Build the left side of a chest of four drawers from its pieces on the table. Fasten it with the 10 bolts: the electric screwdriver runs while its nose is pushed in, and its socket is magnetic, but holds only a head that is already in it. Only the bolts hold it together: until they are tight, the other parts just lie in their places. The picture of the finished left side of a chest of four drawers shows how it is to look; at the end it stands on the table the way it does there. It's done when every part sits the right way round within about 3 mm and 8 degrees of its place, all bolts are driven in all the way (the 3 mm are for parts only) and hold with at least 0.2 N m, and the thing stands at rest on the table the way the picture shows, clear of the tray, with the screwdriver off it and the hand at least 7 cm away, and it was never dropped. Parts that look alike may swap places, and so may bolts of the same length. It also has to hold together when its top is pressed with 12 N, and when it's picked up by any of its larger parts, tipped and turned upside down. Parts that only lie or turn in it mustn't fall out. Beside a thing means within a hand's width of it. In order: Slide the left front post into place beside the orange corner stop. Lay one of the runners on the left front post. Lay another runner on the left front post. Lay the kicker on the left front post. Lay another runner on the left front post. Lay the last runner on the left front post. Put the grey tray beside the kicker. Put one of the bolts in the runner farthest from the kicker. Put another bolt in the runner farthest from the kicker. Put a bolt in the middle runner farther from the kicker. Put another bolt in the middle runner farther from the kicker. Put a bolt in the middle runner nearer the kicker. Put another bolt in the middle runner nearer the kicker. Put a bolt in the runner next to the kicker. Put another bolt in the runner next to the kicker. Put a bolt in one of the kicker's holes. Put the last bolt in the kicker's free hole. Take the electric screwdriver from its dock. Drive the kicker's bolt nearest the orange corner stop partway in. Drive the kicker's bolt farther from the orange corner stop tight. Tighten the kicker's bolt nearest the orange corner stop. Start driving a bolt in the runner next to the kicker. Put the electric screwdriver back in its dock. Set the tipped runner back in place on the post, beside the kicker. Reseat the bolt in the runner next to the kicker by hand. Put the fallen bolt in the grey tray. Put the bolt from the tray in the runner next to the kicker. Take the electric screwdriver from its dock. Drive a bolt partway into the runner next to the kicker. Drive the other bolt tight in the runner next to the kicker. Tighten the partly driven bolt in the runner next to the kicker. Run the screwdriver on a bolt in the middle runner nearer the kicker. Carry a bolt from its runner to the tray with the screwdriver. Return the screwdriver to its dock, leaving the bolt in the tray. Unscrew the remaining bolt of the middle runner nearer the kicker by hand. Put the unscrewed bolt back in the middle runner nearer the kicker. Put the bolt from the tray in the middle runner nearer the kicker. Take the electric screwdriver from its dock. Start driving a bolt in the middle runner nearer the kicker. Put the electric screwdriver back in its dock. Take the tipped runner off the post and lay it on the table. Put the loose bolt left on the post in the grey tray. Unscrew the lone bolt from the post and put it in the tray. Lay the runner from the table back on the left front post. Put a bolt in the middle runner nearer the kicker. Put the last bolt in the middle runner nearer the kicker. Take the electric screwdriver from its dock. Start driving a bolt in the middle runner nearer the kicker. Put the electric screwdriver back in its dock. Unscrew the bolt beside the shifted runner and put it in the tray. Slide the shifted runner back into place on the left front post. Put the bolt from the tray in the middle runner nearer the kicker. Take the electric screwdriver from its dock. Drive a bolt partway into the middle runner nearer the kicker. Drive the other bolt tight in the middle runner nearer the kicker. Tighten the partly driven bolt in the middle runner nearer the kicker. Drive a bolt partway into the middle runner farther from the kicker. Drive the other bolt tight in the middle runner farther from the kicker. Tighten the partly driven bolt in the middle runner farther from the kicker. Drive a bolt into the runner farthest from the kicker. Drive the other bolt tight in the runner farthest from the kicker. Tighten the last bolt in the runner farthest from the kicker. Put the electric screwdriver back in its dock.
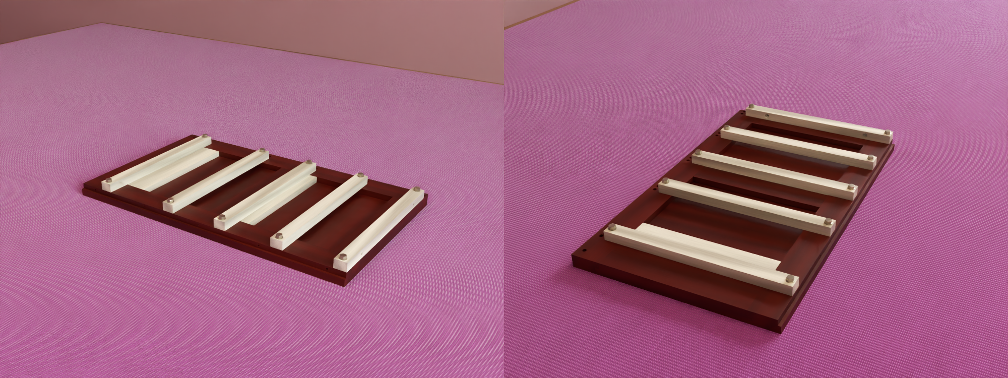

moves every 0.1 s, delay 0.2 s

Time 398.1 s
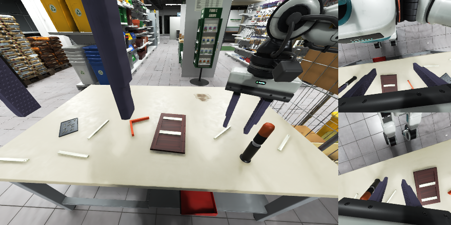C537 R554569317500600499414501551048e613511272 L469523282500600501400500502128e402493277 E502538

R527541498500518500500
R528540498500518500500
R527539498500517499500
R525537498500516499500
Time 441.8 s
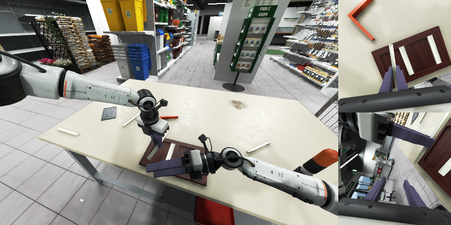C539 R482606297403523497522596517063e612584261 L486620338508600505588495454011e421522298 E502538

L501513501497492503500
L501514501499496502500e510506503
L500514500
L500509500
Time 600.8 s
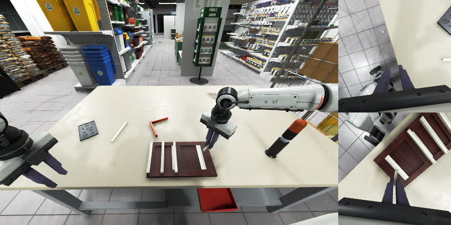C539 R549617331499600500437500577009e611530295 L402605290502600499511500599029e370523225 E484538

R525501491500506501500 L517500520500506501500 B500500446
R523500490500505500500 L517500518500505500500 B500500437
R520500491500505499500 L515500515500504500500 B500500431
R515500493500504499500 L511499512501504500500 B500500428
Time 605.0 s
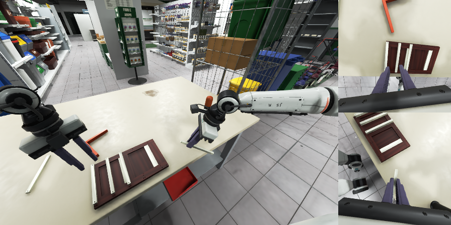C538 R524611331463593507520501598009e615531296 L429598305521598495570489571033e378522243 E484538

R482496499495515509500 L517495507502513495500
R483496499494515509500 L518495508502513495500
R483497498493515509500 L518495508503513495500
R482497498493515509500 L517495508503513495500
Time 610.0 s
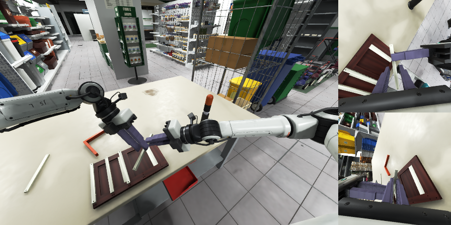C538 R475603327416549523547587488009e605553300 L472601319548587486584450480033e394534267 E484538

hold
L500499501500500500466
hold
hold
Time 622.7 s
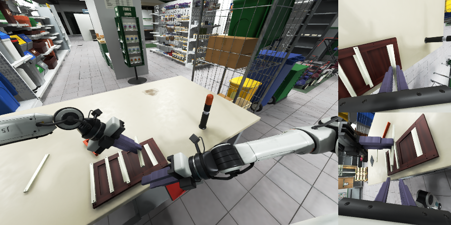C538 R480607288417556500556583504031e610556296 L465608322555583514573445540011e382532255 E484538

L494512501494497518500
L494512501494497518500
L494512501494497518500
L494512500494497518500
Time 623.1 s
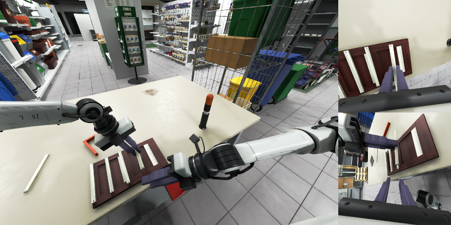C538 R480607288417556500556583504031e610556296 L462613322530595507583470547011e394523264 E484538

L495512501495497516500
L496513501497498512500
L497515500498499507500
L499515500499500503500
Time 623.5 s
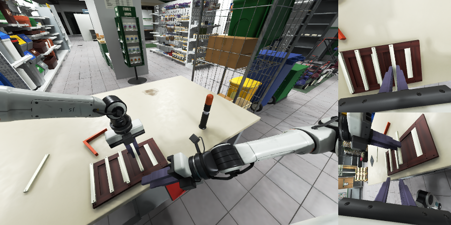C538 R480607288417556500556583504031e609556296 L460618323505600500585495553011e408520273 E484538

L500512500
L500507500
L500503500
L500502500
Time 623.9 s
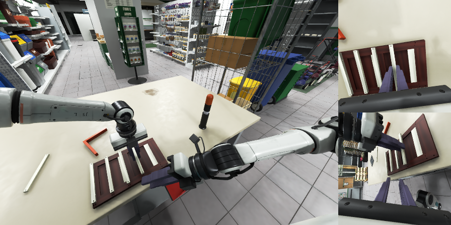C538 R480607288417556500556583504031e610556296 L460624323501600498585500553011e413522276 E484538

hold
hold
hold
hold
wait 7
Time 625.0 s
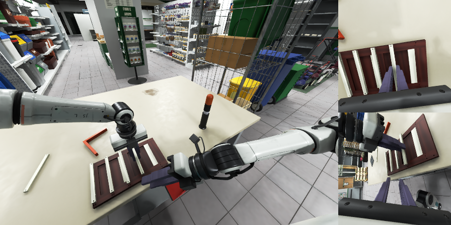C538 R480607288417556500556583504031e610556296 L460624323501600499585500553011e413523276 E484538

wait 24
L501501500
L501502499
L501503499
L500503500
L500503500
L500502500
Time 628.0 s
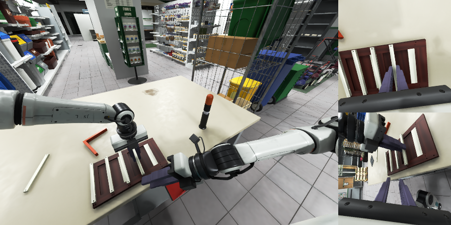C538 R480607288417556500556583504031e610556296 L460625322501600499585500553011e413523276 E484538

hold
L500501500
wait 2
L500501500
hold
L500502500
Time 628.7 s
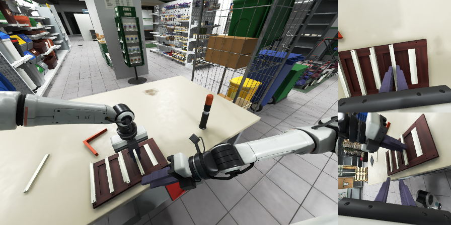C538 R480607288417556500556583504031e610556296 L460626322501600499585500553011e414524276 E484538

L500503500
hold
L500503500
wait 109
E508500
E532500
E565500
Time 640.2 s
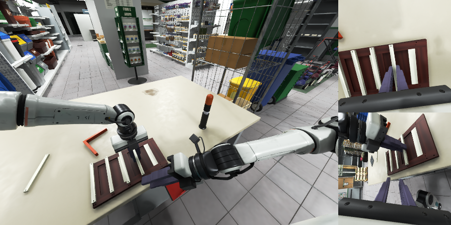C538 R480607288417556500556583504031e610556296 L460626323501600499585500553011e414524277 E484538

E592500
E603500
E592500
E563500
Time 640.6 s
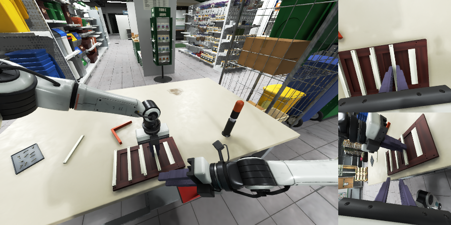C538 R497606291419556518556583492031e625555272 L484625329500600499594500534011e430523294 E500538

hold
hold
hold
hold
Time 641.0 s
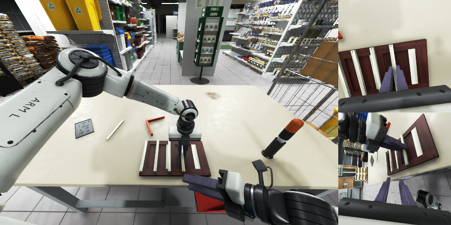C538 R514607292429556543550583474031e629555231 L514626332500600499600500501011e451523316 E516538

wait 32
L500502500
L500501500500500500514
hold
hold
hold
L500500500
hold
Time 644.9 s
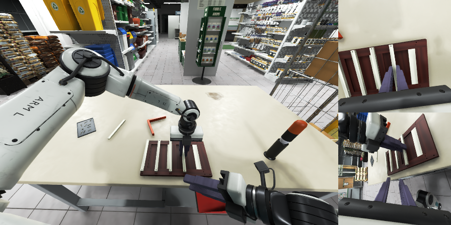C538 R515607291430556544550583474031e629555229 L516626332500600499600500500019e452523317 E516538

L500498500
L499491501e499492499
L496484502500500500504
L487482507500501500500
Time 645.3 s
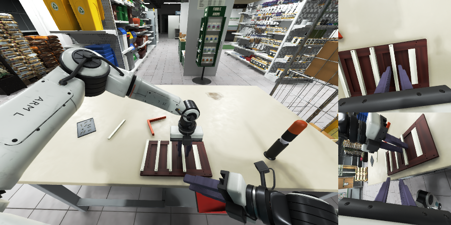C538 R515607291430556544550583474031e629555229 L516625331500600499600500500025e452523317 E516538

L476485512
L465490517499502500500
L457497519499503500500
L454500522500504500500
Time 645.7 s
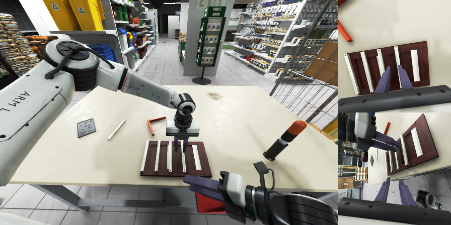C539 R517609290430556544550583474031e632557229 L513620333500600499600500500030e449520315 E516538

L455500522500503500500e460508498
L455500522500503501500
L454501522500503501500
L454501522500503500500
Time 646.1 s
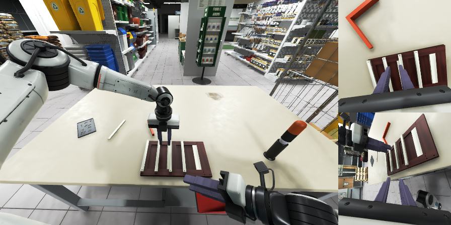C538 R515608291430556544549583474031e628556229 L491618344501600498600499494029e429520316 E516538

L454501522500503500500e466514493
L454501522500503501500
L454501522500503501500
L455501522501503500500
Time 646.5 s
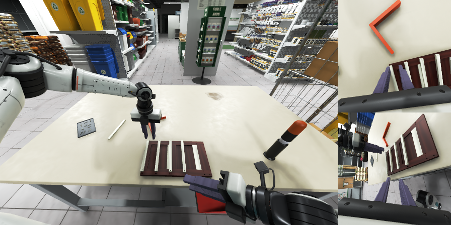C538 R515607291430556544549583474031e628555229 L471618353501600498599499489029e413524314 E516538

L455501521501503500500
L455501521500503501500
L455500522500503501500
L455500522500503500500
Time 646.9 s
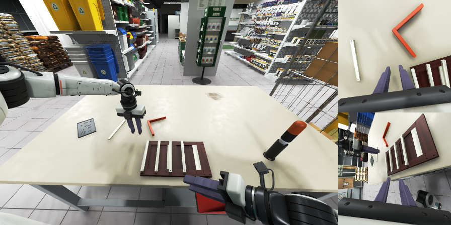C539 R517609290430556544550583474031e632557229 L454620361501600499599499485029e406529307 E516538

L455500522500503500500
L457501522501503501500
L460503519501503501500
L471508514
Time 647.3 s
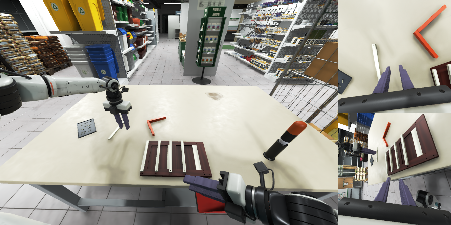C539 R517609290430556544550583474031e632557229 L434620371501600498598499480029e401532305 E516538

L483514508
L493516504
L497514502500501500500
L500509501
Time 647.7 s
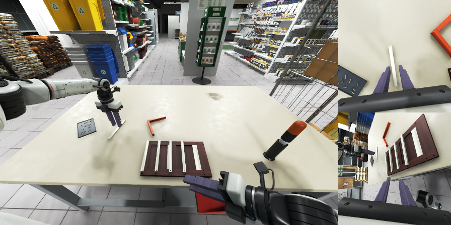C539 R518609290430556544550583474031e632557229 L421624377500600498598499478029e402536306 E516538

hold
hold
hold
hold
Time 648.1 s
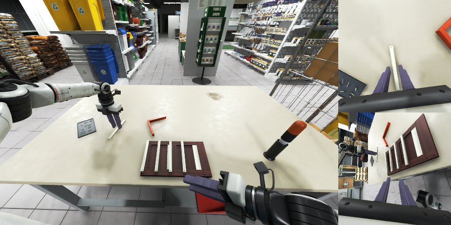C539 R517609290430556544550583474031e632557229 L420628377500600498597499477029e403539307 E516538

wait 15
L499500499
L499503498
L499506497501500501500
L499508497
L499508498
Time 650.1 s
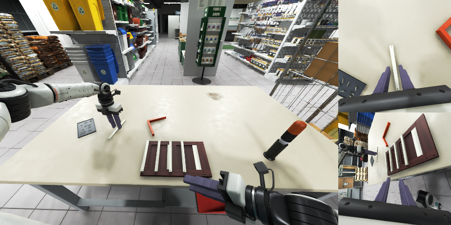C539 R517609290430556544550583474031e632557229 L420628377500600499597499477029e402539306 E516538

hold
hold
L500500501500500500470
hold
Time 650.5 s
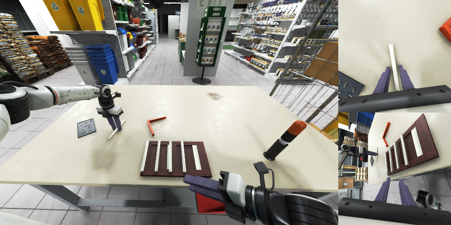C539 R517609290430556544550583474031e632557229 L420631376499600499597501477029e401540306 E516538

hold
hold
hold
hold
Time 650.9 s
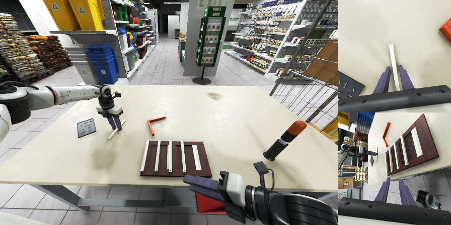C539 R517609290430556544550583474031e632557229 L420631376499600499597500477027e402540306 E516538

hold
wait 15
R498500501 L500495499
R494499503500500501500 L501485499500500499500
R488498505501500503500 L506476497499500497500e495487496
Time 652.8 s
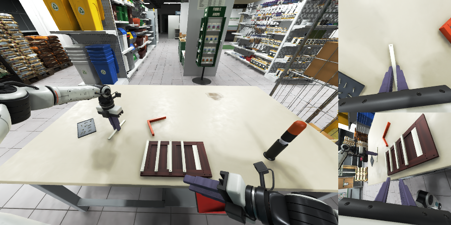C539 R517609290430556544550583474031e632557229 L420631376499600499597501477011e402540306 E516538

R483498506501500504500 L515471492498500494500
R478498508501500504500e490516518 L526471486497500490500
R474498510501500505500 L536475479495500485500e488494491
R471495511502500506500 L542478476494501482500
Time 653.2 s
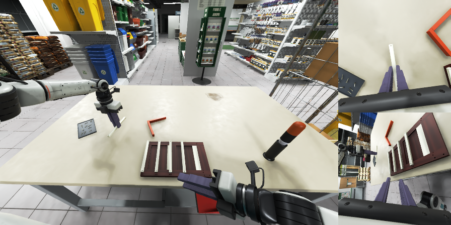C539 R511609292427553544546585475031e629561232 L424621374506600498597494477011e399536304 E516538

R471495511502500506500 L545479475494501481500
R471497511502500506500 L546481474494500482500
R469495512502500506500 L546479474494500481500
R470495512502500506500e477533512 L545478474495500481500
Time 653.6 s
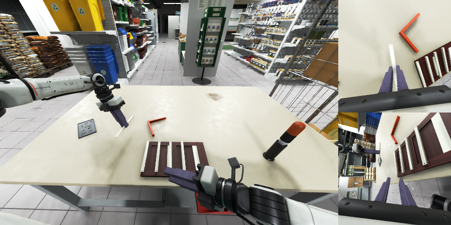C539 R499608297423545545539589477031e623570241 L442612364531595490592468478011e394535300 E516538

R471496512502501506500 L545478474495500481500e492504492
R471497511502501506500e474532505 L546477474494501481500
R471495511502500506500e471529501 L545475475494501481500
R473496511502500505500 L544476475495500481500
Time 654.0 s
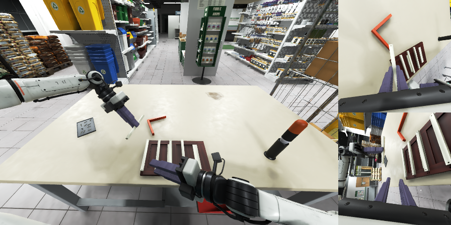C538 R483602304420537547530593479031e610580247 L460600354555582483579442480011e387533299 E516538

R476497509501500504500 L544478475495500481500
R479495508501500503500 L544477475495500481500
R482495506501500502500 L543477475495500481500
R484495505 L541477476495500481500
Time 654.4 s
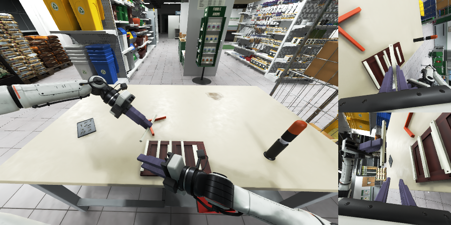C538 R472601308417530547524595481031e598590249 L479591343575562477560421485011e385536297 E516538

R485495504 L539478478495500482500
R488496503 L532482482496500485500
R492497502 L522487487497500490500
R495499501 L512492492499500494500
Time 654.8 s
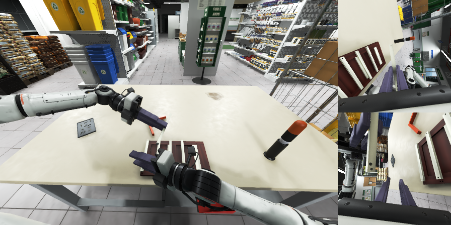C538 R465599310417529547523596482031e591593253 L496581333588538473537408492011e384540297 E516538

R497500500500500501500
R499500500
L500500500
hold
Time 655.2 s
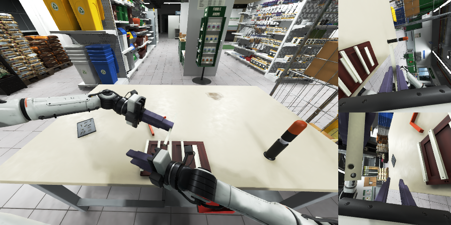C538 R463599311417528547522596482031e588594253 L501579330591531472530405493011e385543297 E516538

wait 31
R503501499
R512504497
R522506493 L502502500500500501500
R533507488e528498475 L506506500500500505500
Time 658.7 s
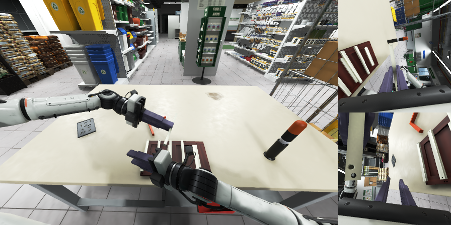C538 R464599310417528547522596482031e589594253 L501579330591531472530405493011e385543297 E516538

R539504484 L510512500500499509500
R540499482e537485473 L515517500501499514500
R534496483 L518521500502498517500
R523496487500500500500 L519522500503498519500
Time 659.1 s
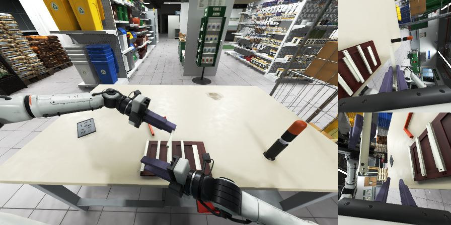C538 R478601305417528547522596482031e600593243 L504583330588540473539408494011e387541299 E516538

R513497492e514490491 L518522500503498519500
R506499496 L518522501502497519500e535470518
L518522502502497519500
L517522502503497519500
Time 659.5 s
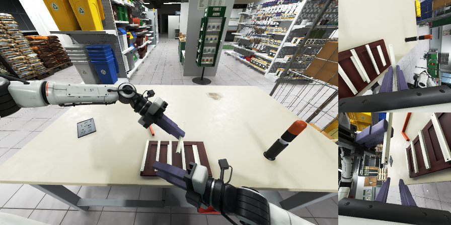C538 R488600300417528548522596482031e611587235 L512592330574563477563423492011e397533307 E516538

L517521501504497518500
L517521501504496518500
L517521501503496519500
L518520502504496519500
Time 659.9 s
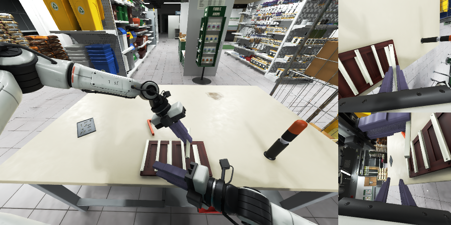C538 R488599300417528548522596482031e612586235 L520600330554582483582444492011e416519313 E516538

L518520501504496518500
L517520501504496518500
L517519501504496518500e557502494
L516519501505497518500
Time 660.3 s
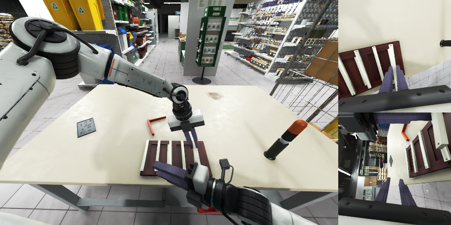C538 R488599300417528548522596482031e611586235 L528609331530595490595469495011e442511314 E516538

L515519501505497516500e548518493
L512518500504497512500e534524495
L508517500503498508500e521523498
L504516500
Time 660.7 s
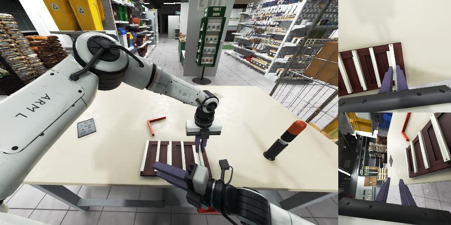C539 R490601298416528547523596482031e615588235 L537619330505600497600495500011e469517309 E516538

L502513501
L501509501500500500500
L500504500
L500502499
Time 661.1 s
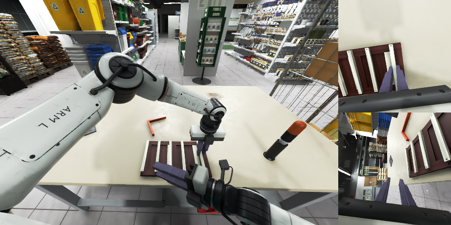C539 R490602298416529547523596482031e615588235 L539625330500600499600500501011e475525309 E516538

hold
L500501500
hold
hold
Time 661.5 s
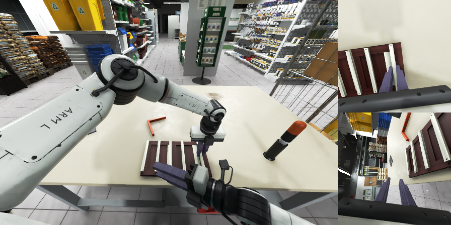C539 R490602298416528547523596482031e615588235 L539626330500600499600500501011e476526309 E516538

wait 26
L500501500
L500503500
L500504500
L500503500
L500502500
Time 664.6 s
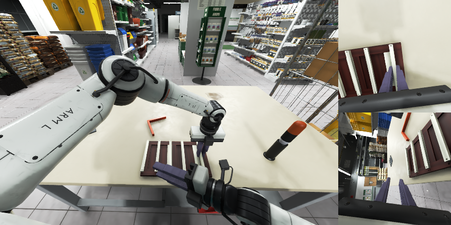C539 R490602298416528547523596482031e615588235 L539627330500600499600500501011e476527309 E516538

L500501501
L500501500
hold
L500501499
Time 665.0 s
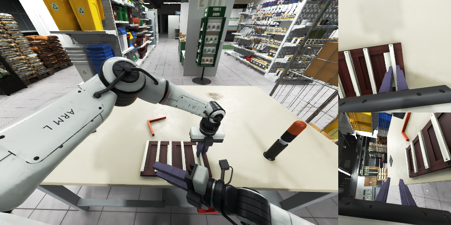C539 R490602298416528547523596482031e615588235 L539628330500600499600500501011e476527309 E516538

L500501500e497506502
hold
L500501500e496506503
L500502500
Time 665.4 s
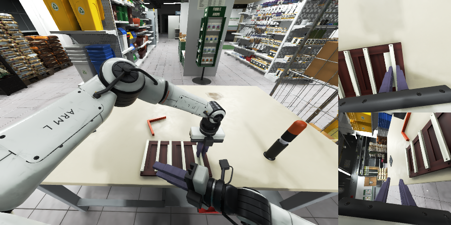C538 R488600300417528548522596482031e612587235 L537627331500600499600500500011e473527311 E516538

L500503500
hold
hold
hold
hold
